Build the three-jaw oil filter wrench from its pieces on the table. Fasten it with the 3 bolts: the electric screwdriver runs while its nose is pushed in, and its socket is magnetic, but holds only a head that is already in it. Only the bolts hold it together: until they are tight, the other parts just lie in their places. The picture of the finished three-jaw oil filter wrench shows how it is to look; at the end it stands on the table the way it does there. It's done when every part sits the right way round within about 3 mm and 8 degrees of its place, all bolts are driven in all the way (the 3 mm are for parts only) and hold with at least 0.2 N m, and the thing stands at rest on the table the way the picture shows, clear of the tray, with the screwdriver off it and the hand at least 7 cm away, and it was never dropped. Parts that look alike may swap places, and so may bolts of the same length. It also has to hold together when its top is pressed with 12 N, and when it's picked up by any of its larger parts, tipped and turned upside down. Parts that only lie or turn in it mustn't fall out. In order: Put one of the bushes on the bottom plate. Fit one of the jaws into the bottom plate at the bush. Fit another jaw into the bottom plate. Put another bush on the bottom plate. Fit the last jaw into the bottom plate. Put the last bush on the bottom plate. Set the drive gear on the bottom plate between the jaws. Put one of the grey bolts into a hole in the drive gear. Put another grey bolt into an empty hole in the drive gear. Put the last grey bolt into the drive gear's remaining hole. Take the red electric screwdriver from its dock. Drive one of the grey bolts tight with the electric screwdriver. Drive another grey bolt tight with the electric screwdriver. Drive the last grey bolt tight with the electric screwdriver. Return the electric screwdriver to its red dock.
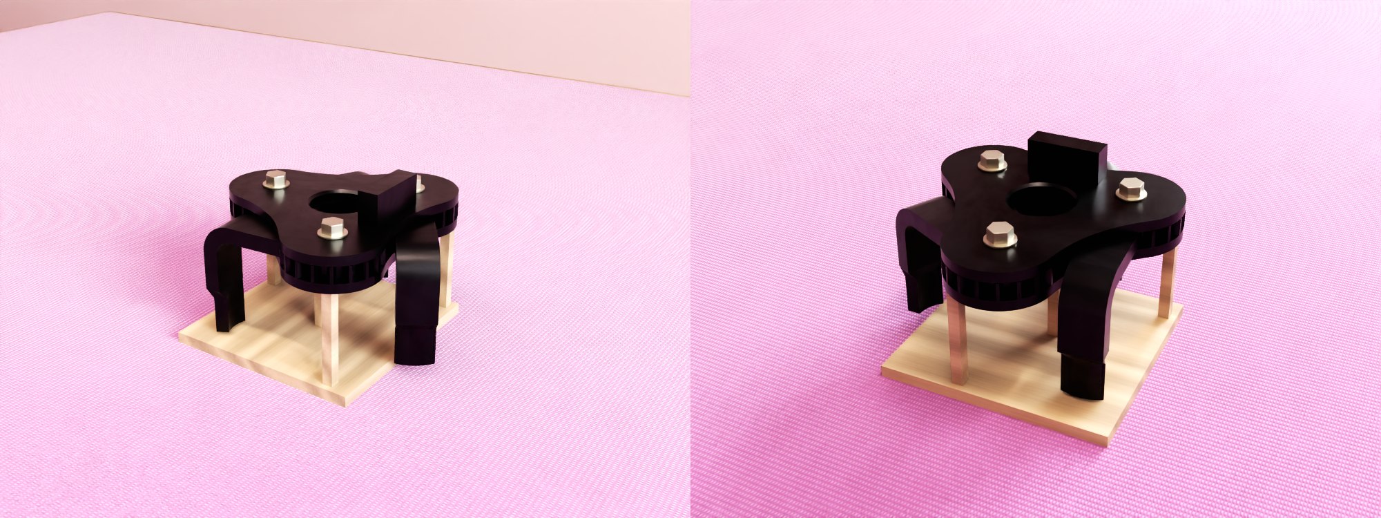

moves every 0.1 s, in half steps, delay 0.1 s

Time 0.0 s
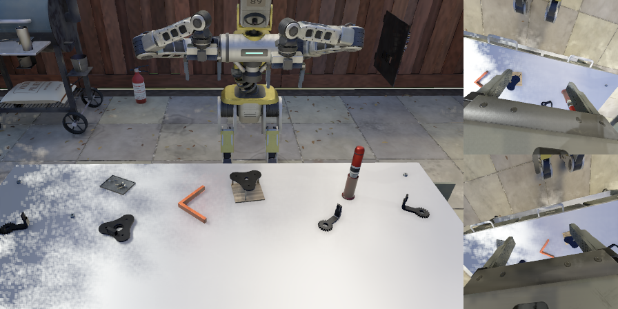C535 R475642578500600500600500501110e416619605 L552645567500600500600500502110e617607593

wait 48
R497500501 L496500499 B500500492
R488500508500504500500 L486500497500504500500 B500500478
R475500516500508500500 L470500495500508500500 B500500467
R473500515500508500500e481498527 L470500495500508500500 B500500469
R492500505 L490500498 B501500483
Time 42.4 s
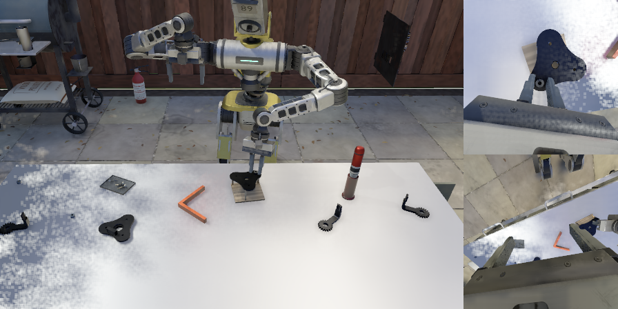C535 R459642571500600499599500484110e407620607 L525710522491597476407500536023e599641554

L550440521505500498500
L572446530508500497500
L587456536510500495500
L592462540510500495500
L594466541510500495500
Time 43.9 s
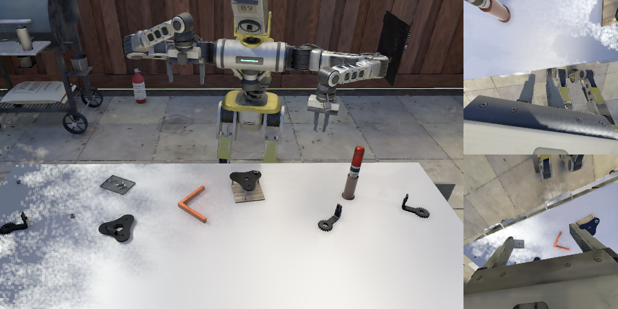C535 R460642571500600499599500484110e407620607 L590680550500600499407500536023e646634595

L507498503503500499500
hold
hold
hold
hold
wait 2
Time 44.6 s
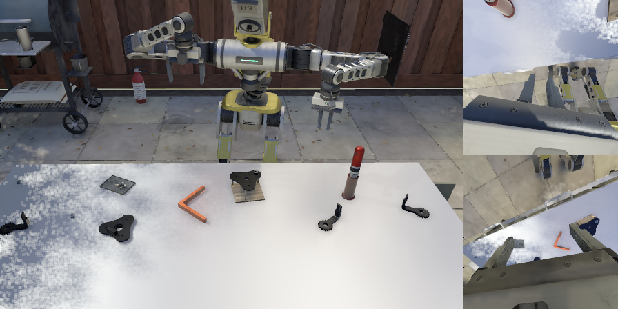C535 R460642571500600499599500484110e407620607 L591680551500600501407500536023e647634595

R500502500 L500502500
R500512500 L500512500
R500528500e501524503 L500528500e500524500
R500542500e501542503 L500542500e500544500
R500550500e502554501 L501550498e500556500
R500556500e502560501 L500556500e498560499
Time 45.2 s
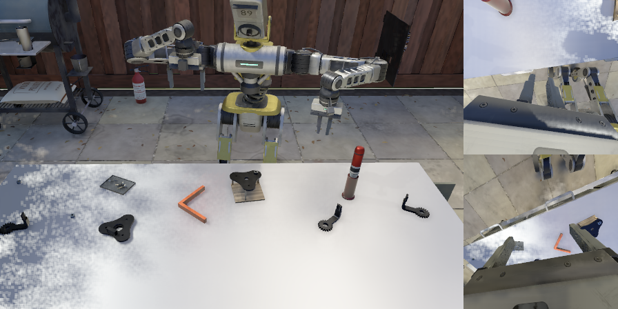C535 R460650571500600499599500484110e406628607 L591689551500600501407500536023e647642595

R500562500e504562501 L500560500e500562500
R500560500e505562504 L500560500e500560500
R500552500e505556504 L500554500e500554500
R500542500e507546505 L500544500e500544500
R500530500e507534505 L500530500e500532500
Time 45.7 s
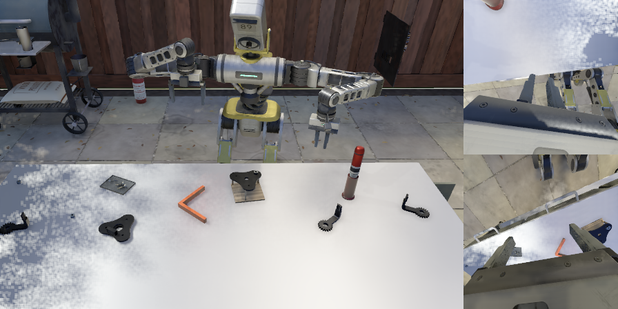C535 R460666571500600499599500484110e406643607 L591704551500600501407500536023e647657595

R500516500 L500514500
hold
R500500500
hold
hold
hold
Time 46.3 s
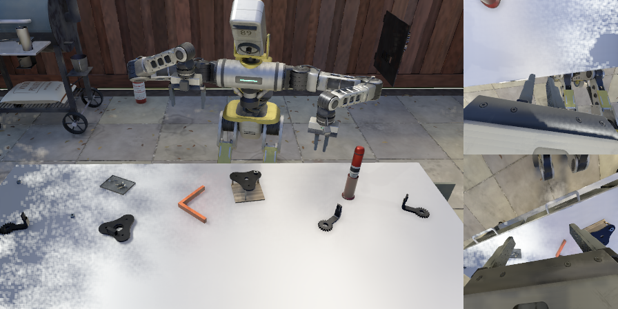C535 R460667570500600499599500484110e406645607 L591706551500600501407500536023e647659595

R500500500
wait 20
L501494498
L503482497500498500500
L513468490499492497512
L531452476497482492500
L550446459494472489500
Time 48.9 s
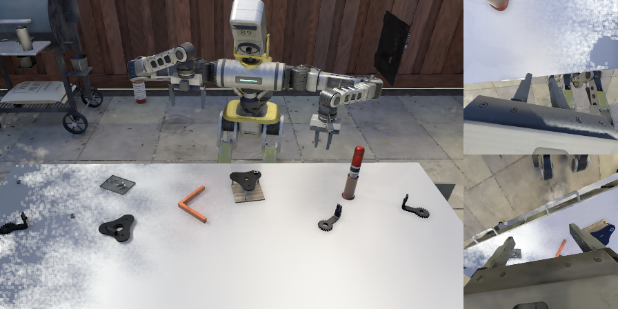C535 R460667571500600499599500484110e406645607 L595699548503600500404503529035e646658595

L563450447490464487500
L573454440489458485500
L579456436487456484500
L582458433484456485500
L582458433484456487500
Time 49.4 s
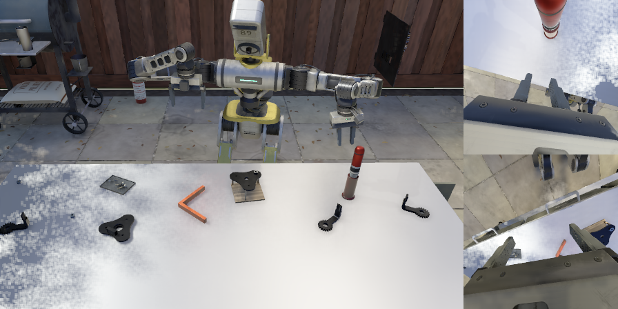C535 R460668571500600499599500484110e406645607 L615686532517598493402516490035e644656591

L581458435484456487500
L582458433480456486500
L583460431477456487500e485480477
Re500500500 L584468432476458489500
L585478430475458488500e480486475
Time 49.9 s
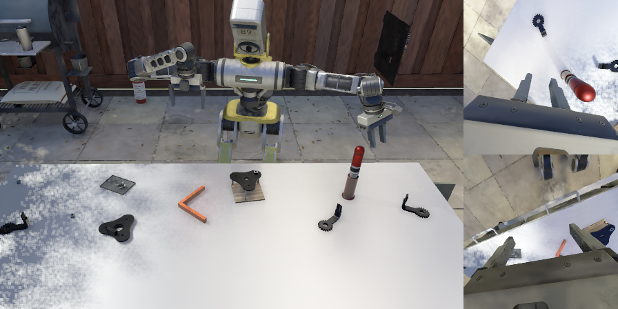C535 R460667571500600499599500484110e406645607 L637675514531594486417520448035e640652585

L588486427475456488500
L587496426472458489500
L581522431469460490500
L571546438471464491500
L558568450477472493500
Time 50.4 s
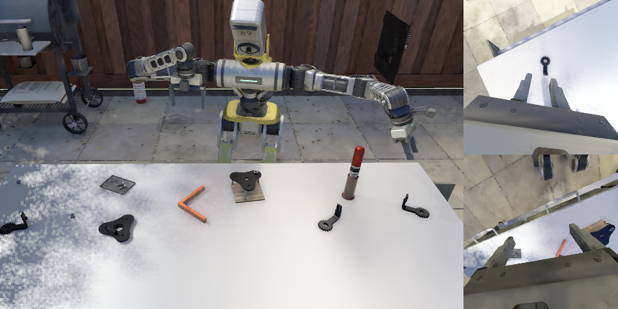C535 R460667570500600499599500484110e406645607 L659678495546586479446509417035e633652576

L545586462483480495500
L532596472487486495500
L522598483491492496500
L513596490494496498500
L508580497
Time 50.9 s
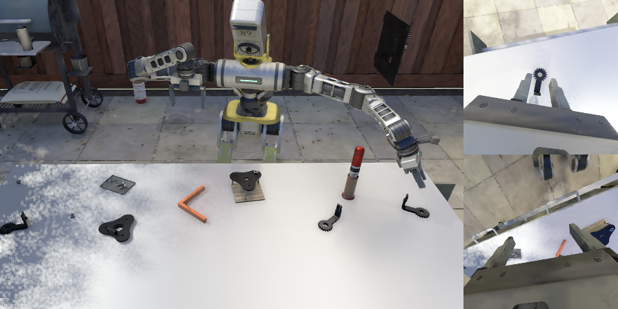C535 R460667571500600499599500484110e406645607 L668703489552582477457501410035e632661573

L502554501498500499500
L499528502
L500512500
hold
hold
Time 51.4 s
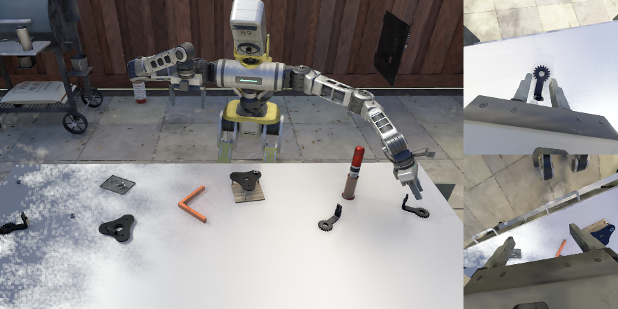C535 R460668570500600499599500484110e406645607 L668711489552582476457501410035e632664574

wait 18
L498502499
L495510496
L494522493500502500500
L497538492
L498548495
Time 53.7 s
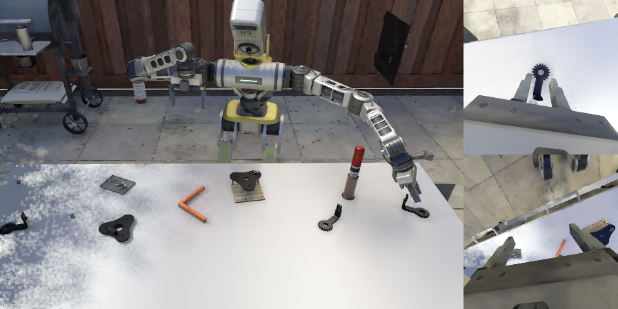C535 R460667571500600499599500484110e406645607 L667716488552582476456501410035e631666573

L499554497
L500548500
L499534502
L499520502
L502510501
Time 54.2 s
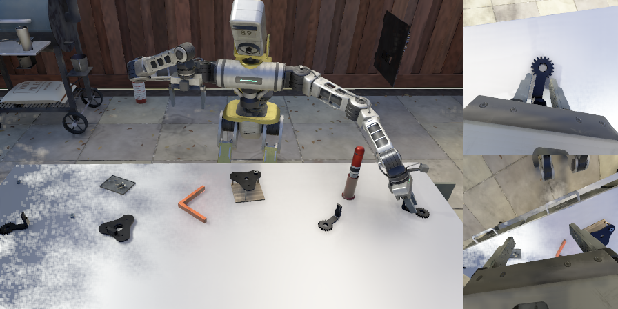C535 R460667570500600499599500484110e406645607 L667727488552582476456501410035e629670572

L500504500
hold
hold
L502498501498500499464
hold
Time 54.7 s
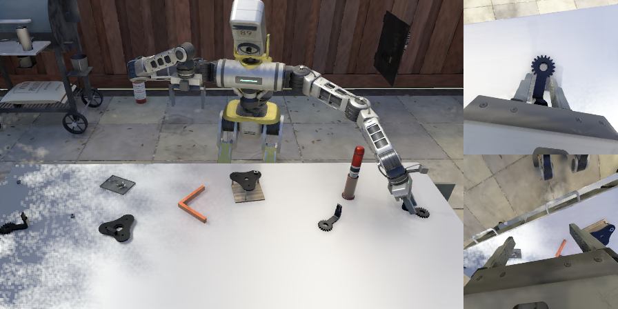C535 R460668570500600499599500484110e406645607 L667727488552582475456500410034e629671572

L500500500
hold
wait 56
L498492499
L498482499
L501464498500500500500
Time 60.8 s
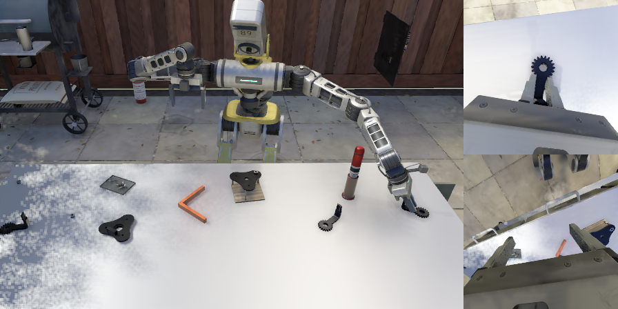C535 R460668570500600499599500484110e406645607 L667725488552582475456500410020e630670572

L501454498
L500460500
L501474503
L502486501
hold
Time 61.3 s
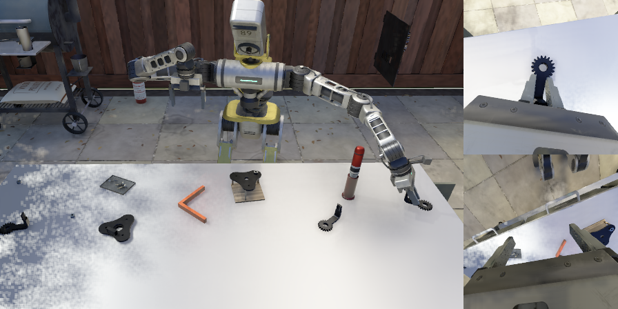C535 R460667570500600499599500484110e406645607 L667717488552582475456500410020e631667573

hold
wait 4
R500500500 L499500502 B500500503
R506500496500498500500 L511500511500498500500 B500500514
R518500488500494500500 L535498531500494500500 B500500530
R530500477500490500500 L560500556500490500500 B500500546
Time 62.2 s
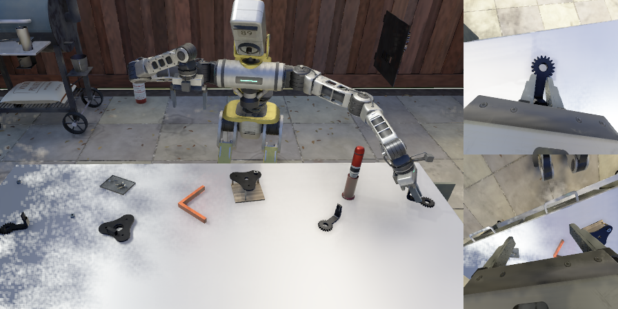C535 R465668566500600499600500490110e409645600 L677717497553582478462500407020e636667580

R536500473500488500500 L566500568500488500500 B500500558
R534500479500488500500 L554498566500488500500 B500500564
R524500488500492500500 L535498548500492500500 B500500564
R510500495 L513498522500496500500 B500500558
R496500500 L493498491500500500500 B500500548
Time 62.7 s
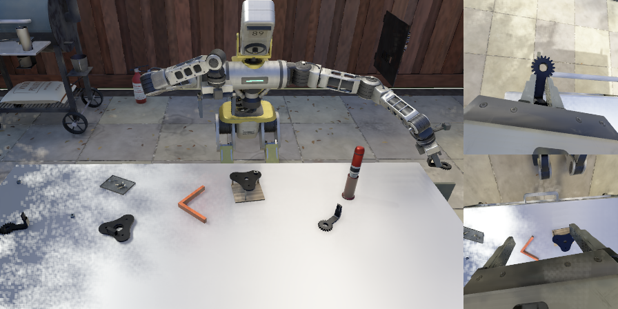C535 R493668551500600500598500522110e430644569 L717717552557582496493500400020e653666619

R478500507498506499500 L477498459500506500500 B500500533
R463500511498510499500 L465498430500510500500 B500500515
R456500513500512500500 L456496414500512500500e479496438
R461500513500512500500e466502526 L458496421501512498500
R475500510500508500500 L474496451501508498500
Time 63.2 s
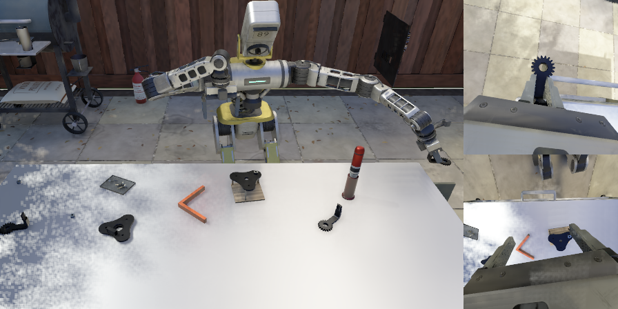C535 R490668552500600499598500519110e428646568 L713717546557582495490500400020e650665614

R489498506 L488500480
L498502495
R499500502 L498498495
hold
hold
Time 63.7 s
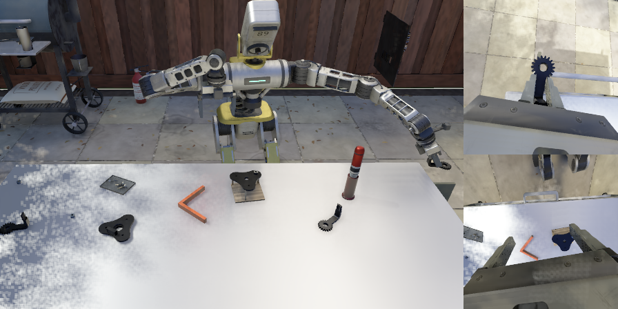C535 R489668553500600499598500518110e426645570 L712717543557582494489500401020e649665611

hold
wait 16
L496498499
L486496499499498504500
L472494500499496508500
L449490499500494517500
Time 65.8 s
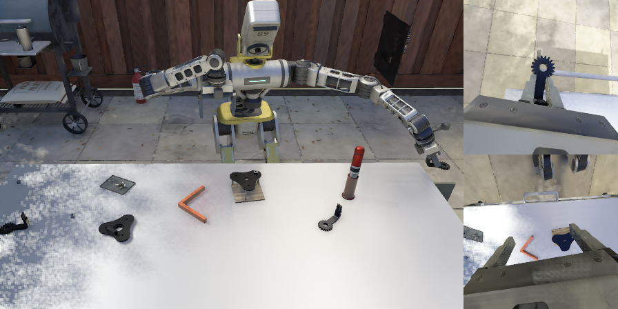C535 R489668553500600499598500518110e426645569 L709717543555584494490500400020e650665612

L425488499498492527500
L408484500497488531500
L397482501498486533500
L390482500499486536500
L388482501501484537500
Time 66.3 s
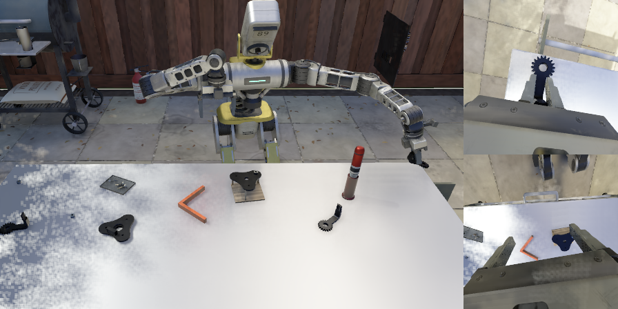C535 R489668553500600499598500518110e426645569 L683713543529596497502496400020e651663615

L388480501503484537500
L387480499503484537500
L385480498503484537500
L387480497503484536500
L390480496505486536500e494498489
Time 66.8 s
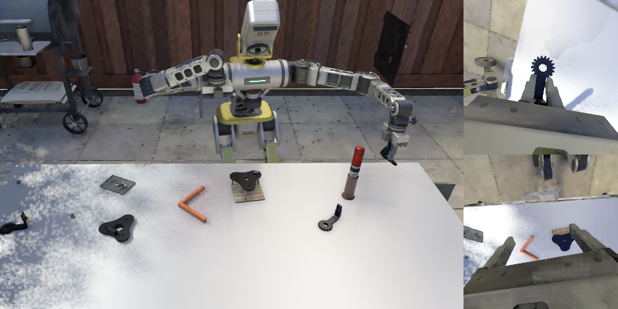C535 R489668553500600499598500518110e426645569 L653708543496600501517501402020e650663613

Re500500500 L392480497507486537500
L392478501507484537500e495502490
L392478503510484536500
L390474502510486536500
L386480501510486536500
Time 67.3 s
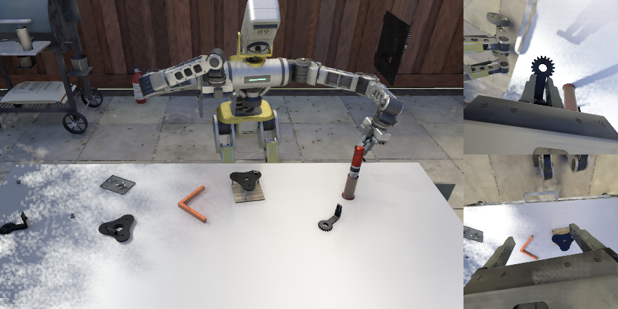C535 R489668553500600499598500518110e426644570 L624702543463593505528516405020e649664611

L387480497510486536500
R502500501501500498500 L390476496511486537500
R511504498504504491500 L392472497514486536500
R526508493509508482500e498504506 L392470497514488536500
R550516483519516467500 L391472498514488536500e489514483
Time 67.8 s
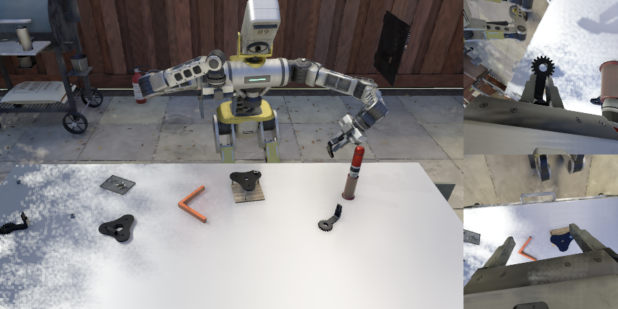C535 R492669552507600503599493515110e425645570 L594696542435576508531536412020e646669606

R572522474530524451500 L393474499514490536500
R587528470542528441500 L394472495514490536500
R595530464550530433500 L394474495517490534500
R600528464556530434500 L396470496519492535500
R599524466557526436500 L397470499519492535500
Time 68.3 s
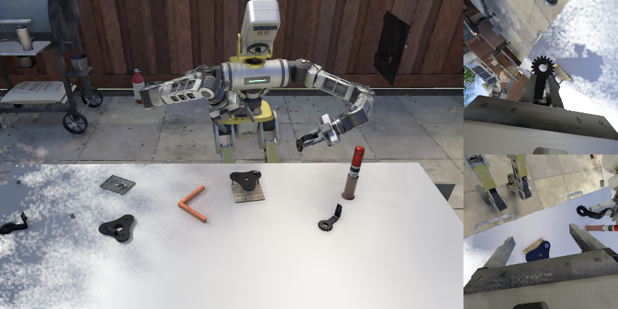C535 R515676544560574531580444477110e427659567 L565688541414549511524558422020e641674600

R592520467555520442500 L404472499516492532500
R577516468551516451500 L415474499513494527500
R554510476537510465500 L438482499509498521500
R533506487521504478500 L464490499506498513500
R515502495511502489500 L485496501503498508500
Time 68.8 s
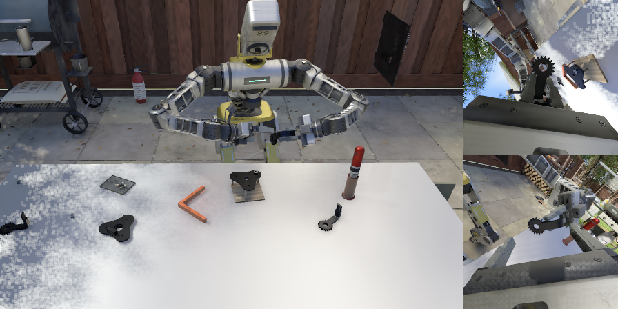C535 R533680537585530543551435444110e435675563 L545683541405528511513570430020e635680595

L496498500
R500500500
hold
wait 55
R506502502
R514504508
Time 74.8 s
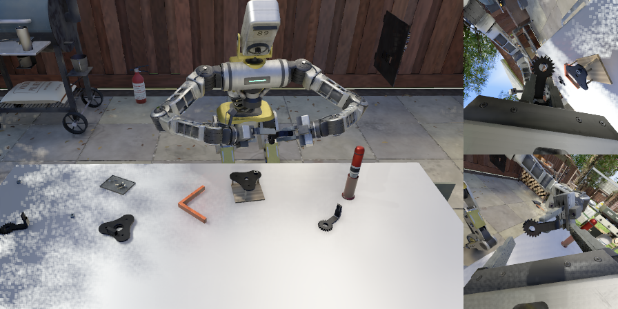C535 R534680537586528543550435443110e435676563 L545683541404527511512571431020e635680595

R525508514
R532510517500502500500 L500498500
R534510518
R531510514
R525508512
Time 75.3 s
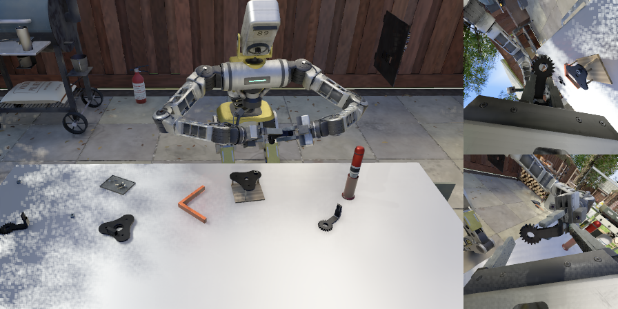C535 R542683541586528542549435442110e438678562 L545683541404527511512571431020e635680595

R522506511
R514504508
hold
hold
R500500500500500500460
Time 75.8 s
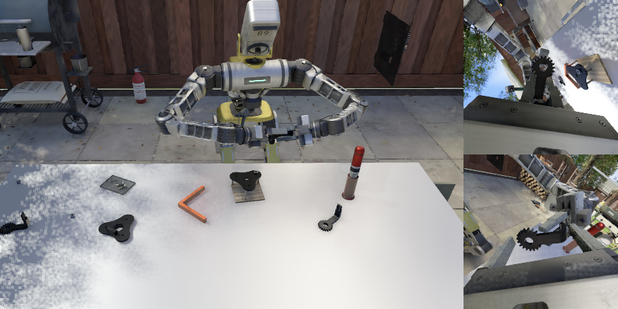C535 R545684543586528542549435442110e440679561 L544683541404527511512571431020e635680595

R500500500500500500460
R500500500500500500460
R500500500500500500490
R500500500500500500490
R500500500500500500490
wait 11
L500500500500500500514
L500500500500500500513
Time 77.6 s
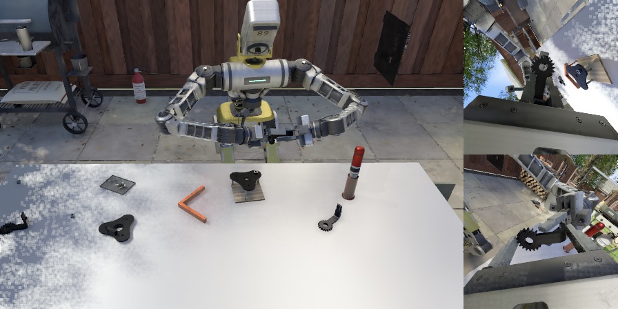C535 R545684543586528542549435442097e440679561 L545683541404527511512571431033e635680595

hold
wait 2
L509496499
L522492498
L539486494
L550484494
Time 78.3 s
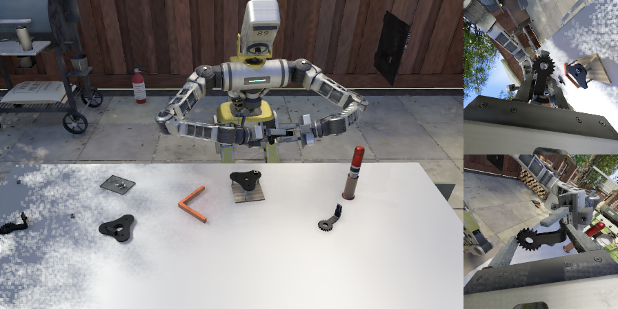C535 R545684543586528542549435442097e440679561 L548682540404527511512571431033e636679596

L545486496
L534492496
L516496498
L504498500
hold
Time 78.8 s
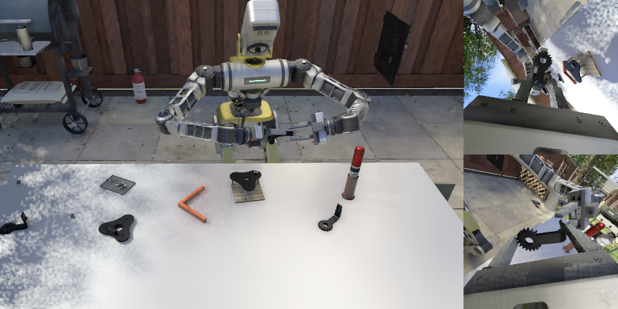C535 R545684543586528542549435442097e440679561 L557679539404527511512571431033e638678598

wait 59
R500494500
R497486497502500505500
R491484490505504521500
R485494479511508543500
R478510468514514563460
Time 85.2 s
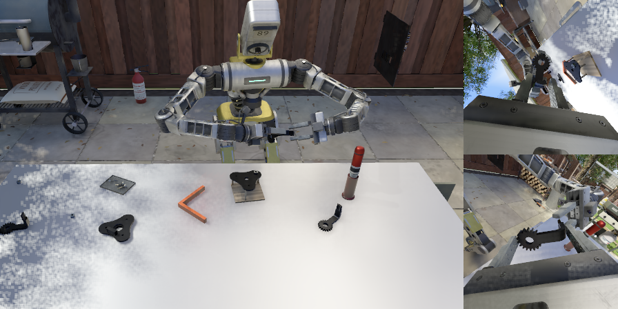C535 R544681541584536541555442439087e440672559 L557679539404527511512571431033e638678598

R471526459515520577460e532412478
R505496508498496484460
R520482527490486449460
R503496510495496479460
R502496501499500497485
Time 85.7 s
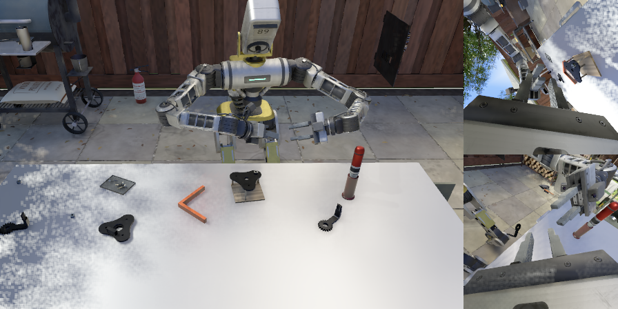C535 R542682539579545541560452436002e441669558 L556679539404527511512571431033e638677598

hold
hold
hold
hold
hold
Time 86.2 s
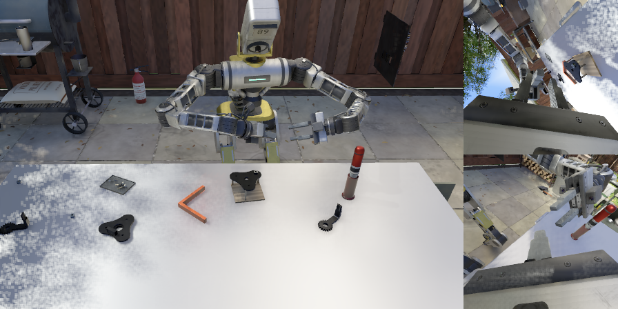C535 R543682539580545541560451436000e441669558 L557679539404527511512571431033e638677598

hold
hold
hold
hold
hold
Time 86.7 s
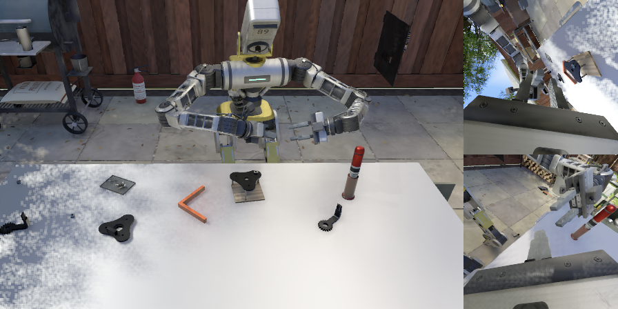C535 R543682539580545541560451436000e441669558 L557679539404527511512571431033e638677598

hold
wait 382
R500498500500500500540 L501500503500500500497
R497490501500500500540 L505504510500500500507
R494476500500500500540 L509512521498500499500
R489460500500500500540 L519520540496502499500
